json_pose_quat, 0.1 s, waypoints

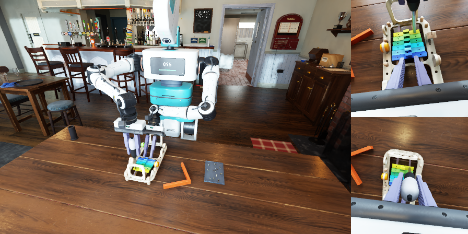R 520 -73 143, -1 0 -100, 0 -100 0, 34. L 419 -46 45, 64 0 -76, 0 -100 0, 25. Base. Camera 1101 245 644, -88 -18 -45, -20 98 1
{"right": {"position": [0.520, -0.073, 0.143], "rotation": [0.002, -1.000, 0.001, 0.006], "gripper": 0.034}, "left": {"position": [0.419, -0.046, 0.045], "rotation": [0.002, 0.939, 0.000, 0.343], "gripper": 0.025}, "base": [0.000, 0.000, 0.000]}

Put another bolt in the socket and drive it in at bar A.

{"right": {"position": [0.526, -0.072, 0.159], "rotation": [0.000, -1.000, 0.003, 0.003], "gripper": 0.024}, "left": {"position": [0.419, -0.046, 0.044], "rotation": [0.002, 0.939, -0.002, 0.345]}}
